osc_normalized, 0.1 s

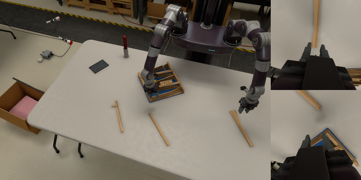R 500 -239 106, 1 24 -97, 1 -97 -24, 42. L 464 349 135, -1 0 -100, 38 -93 0, 33. Base. Camera 1415 -18 1372, -58 -23 -78, -32 95 -4

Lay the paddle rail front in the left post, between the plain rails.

[0.056, 0.018, 0.000, 0.007, 0.032, -0.231, 0.11, 0.000, 0.000, 0.000, 0.000, 0.000, 0.000, 0.30, 0.000, 0.000, 0.000]
